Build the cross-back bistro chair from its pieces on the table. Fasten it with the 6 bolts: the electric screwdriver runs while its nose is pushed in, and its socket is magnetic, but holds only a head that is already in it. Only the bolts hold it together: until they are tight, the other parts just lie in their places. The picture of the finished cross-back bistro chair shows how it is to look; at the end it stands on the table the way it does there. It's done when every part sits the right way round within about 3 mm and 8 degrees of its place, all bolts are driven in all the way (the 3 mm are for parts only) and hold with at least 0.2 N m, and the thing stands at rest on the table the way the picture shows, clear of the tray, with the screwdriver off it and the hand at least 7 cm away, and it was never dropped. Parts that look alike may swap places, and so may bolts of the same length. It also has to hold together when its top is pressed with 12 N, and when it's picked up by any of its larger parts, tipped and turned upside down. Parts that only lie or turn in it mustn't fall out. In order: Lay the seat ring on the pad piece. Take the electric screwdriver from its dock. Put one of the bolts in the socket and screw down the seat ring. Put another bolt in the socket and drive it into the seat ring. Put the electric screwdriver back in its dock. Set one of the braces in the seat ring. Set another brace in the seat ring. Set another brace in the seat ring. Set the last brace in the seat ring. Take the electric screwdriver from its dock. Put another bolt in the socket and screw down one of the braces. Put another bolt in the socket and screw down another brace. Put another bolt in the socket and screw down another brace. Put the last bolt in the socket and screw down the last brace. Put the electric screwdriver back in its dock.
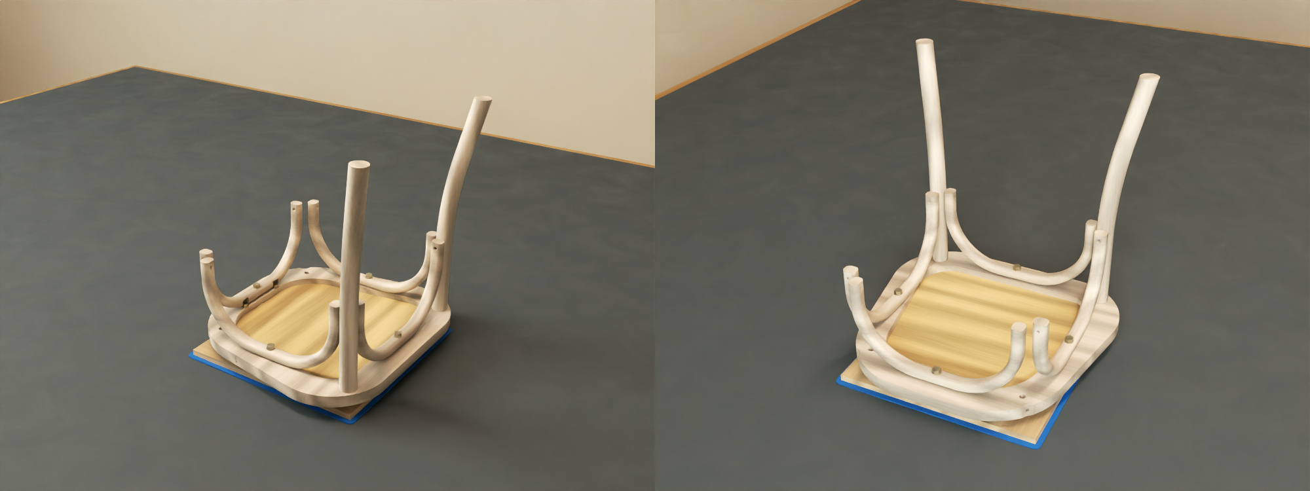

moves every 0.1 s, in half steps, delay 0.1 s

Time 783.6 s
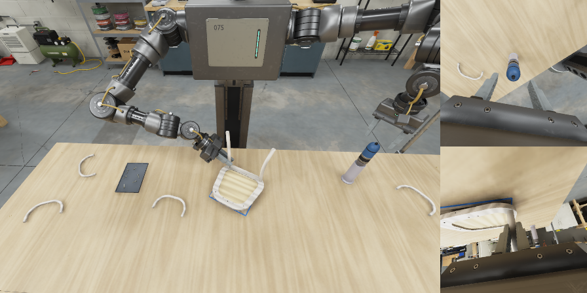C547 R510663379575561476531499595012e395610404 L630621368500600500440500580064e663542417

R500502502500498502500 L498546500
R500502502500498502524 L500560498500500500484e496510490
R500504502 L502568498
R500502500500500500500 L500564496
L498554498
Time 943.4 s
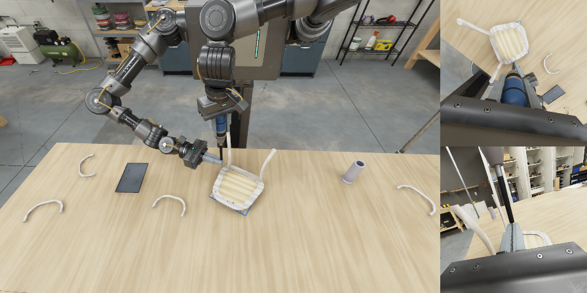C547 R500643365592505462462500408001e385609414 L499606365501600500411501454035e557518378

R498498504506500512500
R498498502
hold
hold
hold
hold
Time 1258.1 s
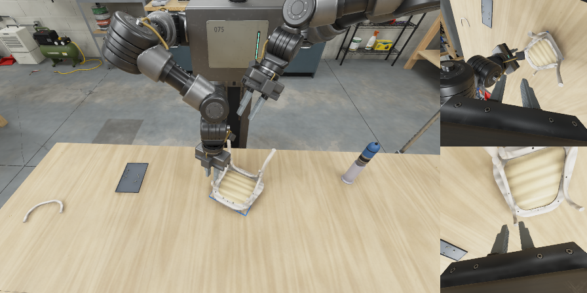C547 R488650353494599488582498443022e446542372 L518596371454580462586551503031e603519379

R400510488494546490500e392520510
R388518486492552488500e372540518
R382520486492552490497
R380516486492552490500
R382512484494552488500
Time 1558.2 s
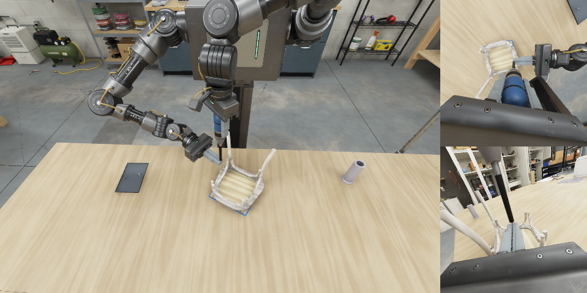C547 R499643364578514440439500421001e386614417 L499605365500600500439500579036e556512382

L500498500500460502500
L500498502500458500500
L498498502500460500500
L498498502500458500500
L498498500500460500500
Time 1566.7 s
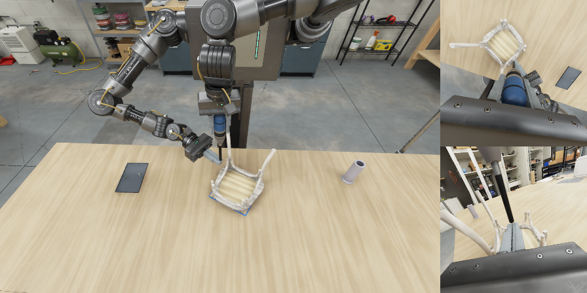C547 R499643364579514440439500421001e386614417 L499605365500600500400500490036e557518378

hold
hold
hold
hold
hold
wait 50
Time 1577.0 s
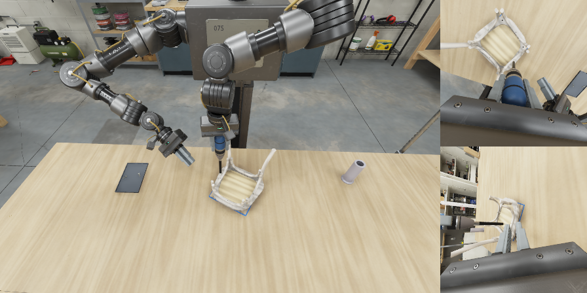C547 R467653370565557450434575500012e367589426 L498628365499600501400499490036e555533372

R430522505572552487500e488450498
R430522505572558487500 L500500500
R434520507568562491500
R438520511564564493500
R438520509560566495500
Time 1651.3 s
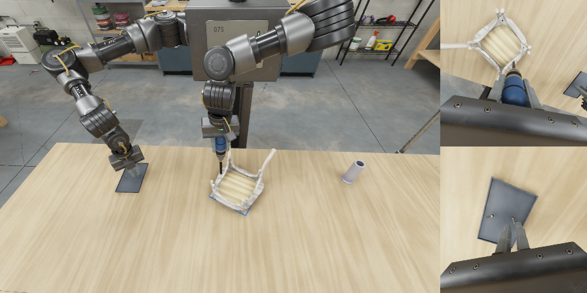C547 R410672371500600501583499555011e373575410 L499627365499600501401499490036e556533372

R502518498498496500500
R500512500498498500500
R500508502
R500506502
R500504502
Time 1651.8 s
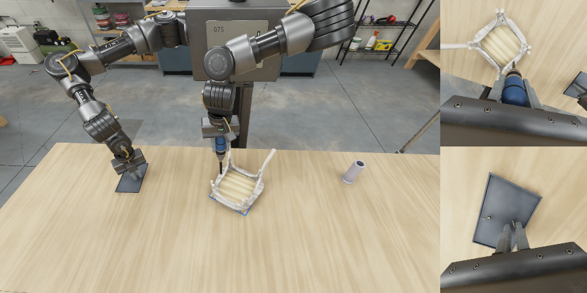C547 R410676371500600500582500557011e374577410 L499627365499600501401499490036e556533372

hold
hold
R500500500500500500489
hold
hold
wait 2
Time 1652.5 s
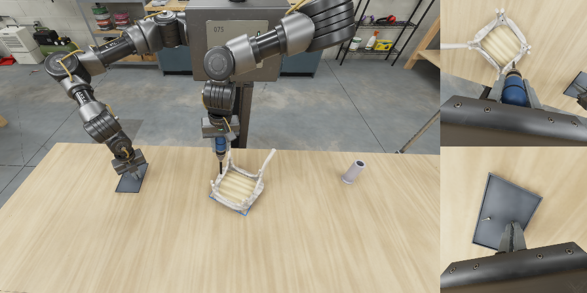C547 R410676371500600500582500557002e374577410 L499627365499600501401499490036e556533372

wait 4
R500498502
R502492502
R500478502e498482500
R502466502
R502466502
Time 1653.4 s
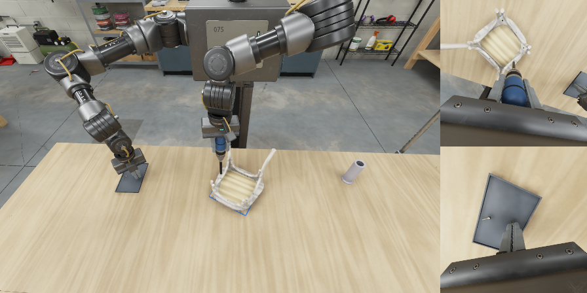C547 R410674371500600500582500557002e373574410 L499627365499600501401499490036e556533372

R502474502
hold
R500494498
hold
hold
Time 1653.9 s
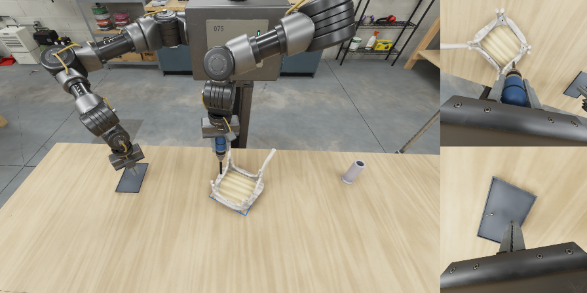C547 R411670372500600500582500557002e373573410 L499627365499600501401499490036e556533372

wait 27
L500496502
R504496500500496498500 L500480502
R508490498498490496500 L502456502
R524484496490474492500 L500424500
R540482495482458486500 L498400500
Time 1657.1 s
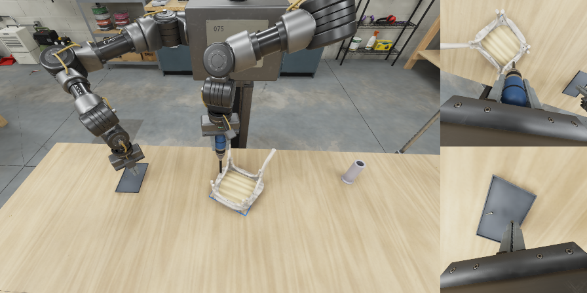C547 R412669371502600499580499560002e372572411 L499622365499600501401499490036e557528373

R556484493476442482500 L496404500e499436532
R564488493470430479500 L498424500500500498500
R572488491464424481500e481506534 L500458498
R578486488458422481500 L500480498
R576486487454426485500
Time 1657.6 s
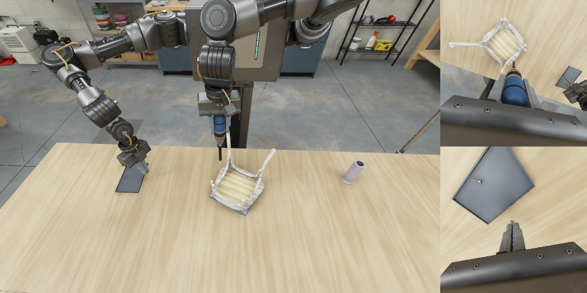C547 R426665369522596482538508592002e368573418 L498604365500600501401500490036e557517378

R572486491452428487500
R568480493450432491500
R570480493446434493500
R574484491440436497500
R578486492436438499500e498532510
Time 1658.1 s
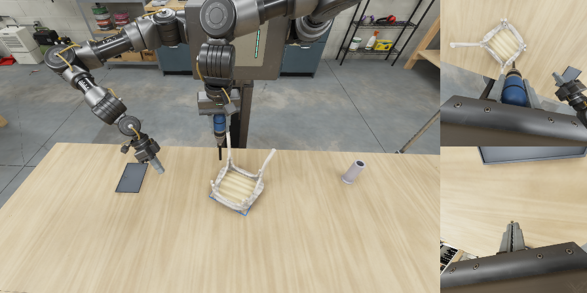C547 R444661367545582465484546587002e366579424 L498604365500600501401500490036e557518378

R578484492434440501500
R572482493434444503500
R572480493428448507500
R574482495424452509500
R574482495422456508500
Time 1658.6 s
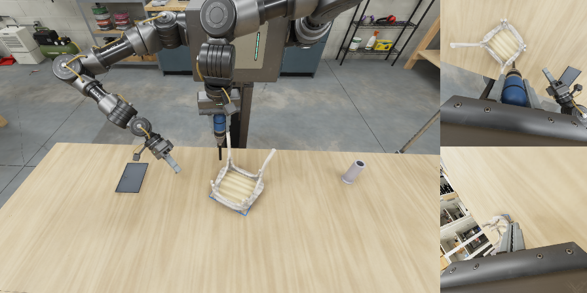C547 R462657365563560451450580533002e367589425 L499604365500600501401500490036e557518379

R568482493422462510500
R566484493422468512500e530558489
R564482493422472512500
R568480495418476514500
R572482495414480516500
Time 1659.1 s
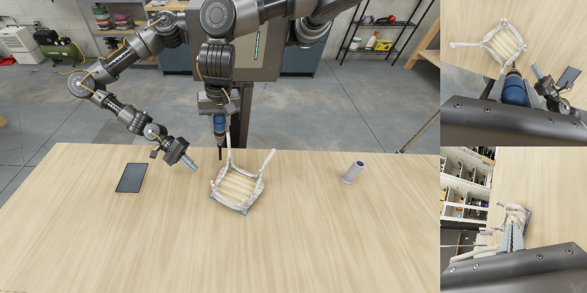C547 R478653363575531442442574464002e375603422 L499604365500600501401500490036e557518379

R572480499412486518500
R566482499416490518500e556568485
R560482499420496516500
R556484497426500515500
R546488497442502513500
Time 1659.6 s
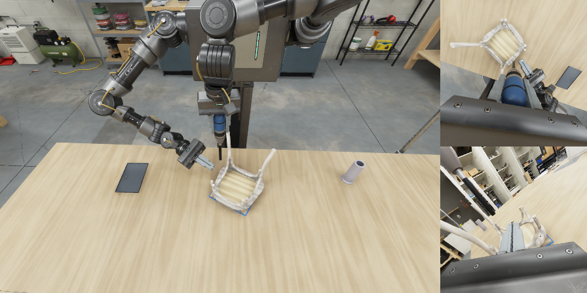C547 R495648363579499439441523423002e389620419 L499604365500600501401500490036e557518379

R530490499462502509500
R514494500480500504500
R504496500
R500498500498500500500
hold
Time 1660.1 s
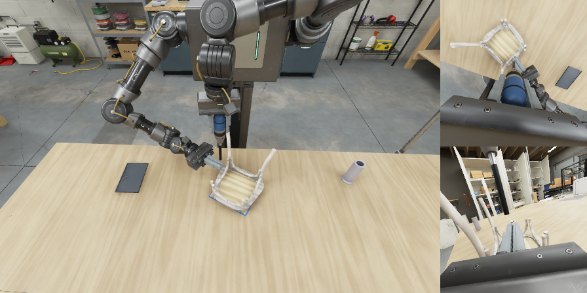C547 R500647362579488440439500420002e393624418 L499604365500600501401500490036e557518379

hold
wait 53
R500494506
R498488510502500502500
R498486512e490486496
R498486510
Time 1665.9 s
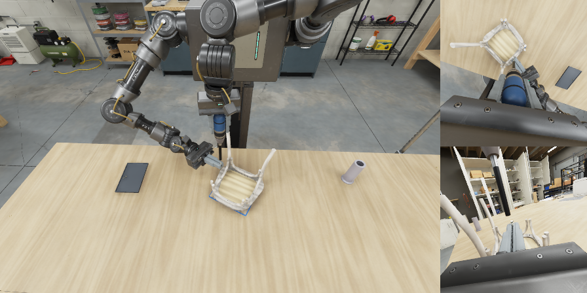C547 R500645363579489439439501421002e392622418 L499604365500600501401500490036e557518379

R498486506
R500486502
R502490500
R504494498
R504496498
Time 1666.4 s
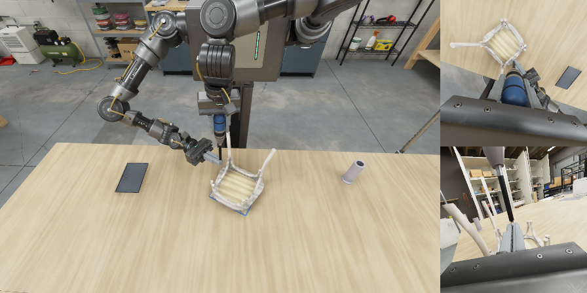C547 R499643364579489439439500421002e391621418 L499604365500600501401500490036e557518379

R504496496500500500500
R502498498504500506500
R502498500510500512500
R500498502514500516500
R498498502514500518500
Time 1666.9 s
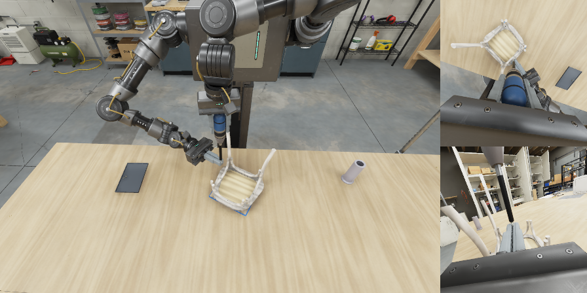C547 R500643364579496439439501421002e389618416 L499604365501600500401501490036e557518379

R496498502514498520500
R498498502514498518500
R498498502510500512500
hold
hold
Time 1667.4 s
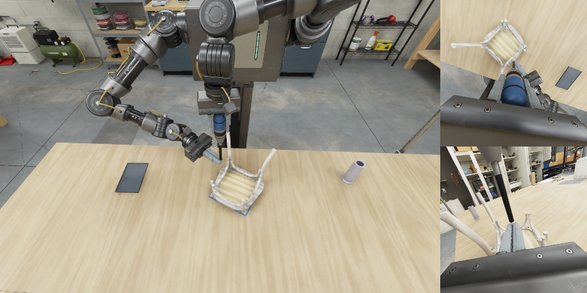C547 R499643364579514440439501421002e386612414 L499604365500600500401500490036e557518379

R500498500
hold
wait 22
L500500502500502500500
L500500500500512500500
R500496500 L500500500500524500500
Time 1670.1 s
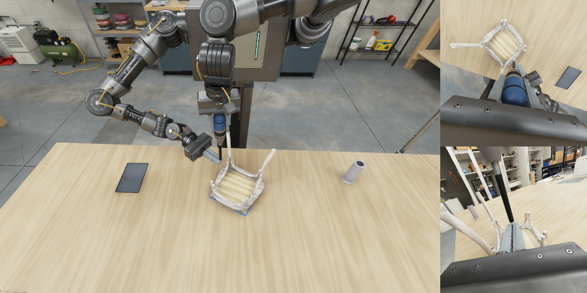C547 R499643364579514440439500421002e386612414 L499604365500600500400500493036e557518379

L502502498500534500500
L502502500500538500500
L502502500500540500500
L502502500500542500500
L502502500500542500500
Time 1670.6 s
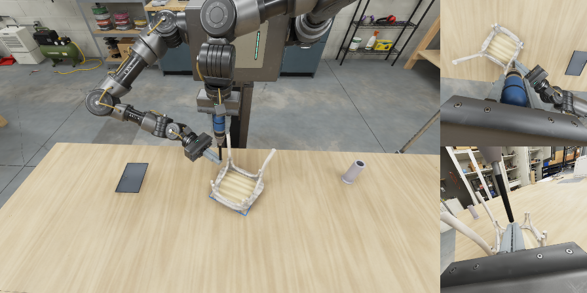C547 R499643364579514440439500421001e386612414 L499604365500600501403500524036e557516380

L502502500500542500500
L502502500500542500500
L502502500500542500500
L502502500498540500500
L502502500498542500500
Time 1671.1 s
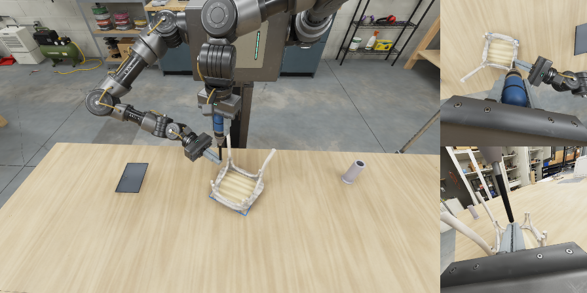C547 R499643364579514440439500421001e386612414 L499604365500600501417500556036e557514381

L502502500500542500500
L502502500500542500500e494488510
L500502500500540500500
L500502500498542500500
L500502500498542500500
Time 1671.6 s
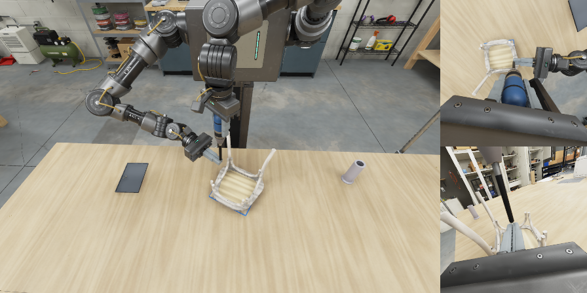C547 R499643364579514440439500421001e386612414 L499604364500600501441499581036e556512383

L502502500500536500500
L502502500500514500500
L502502500500494500500
L502502500500478500500
L502502500500474500500
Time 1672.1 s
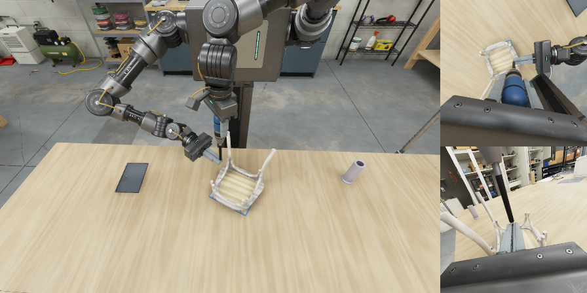C547 R499643364579514440439500421001e386612414 L499604364500600501448499586036e556512383

L500502500498480500500
hold
hold
hold
L502502500
hold
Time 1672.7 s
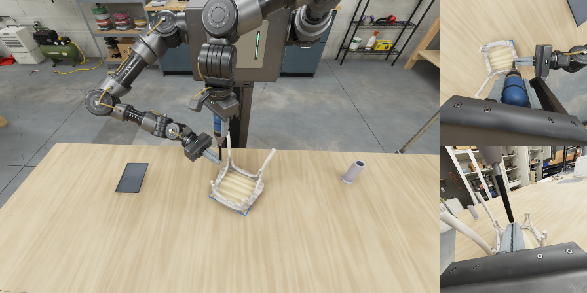C547 R499643364579514440439500421001e386612414 L499604365500600501441500581036e556512383

L502502500500500500500
hold
hold
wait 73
L500502500500496500500
R500498500 L500504500500492500500
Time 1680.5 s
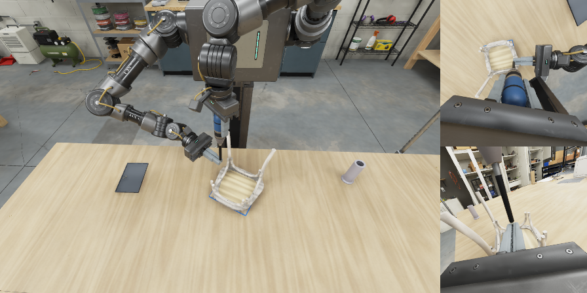C547 R499643364579514440439500421001e386612414 L499604364500600501442499581036e556512383

L500504500500486500500
L500504500500478500500
R502498502 L500502502500470500500
L502502502500464500500
L502502502500462500500
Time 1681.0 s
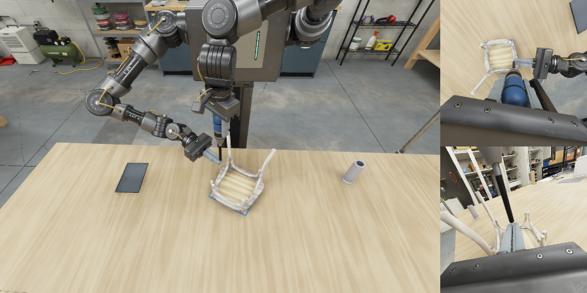C547 R499643364579514440439500421001e386612414 L499605365500600501429500571036e556513382

R500496500 L502502500500462500500
L502502498500464500500
L502500498500462500500
L500502500500462500500
L500502500500462498500
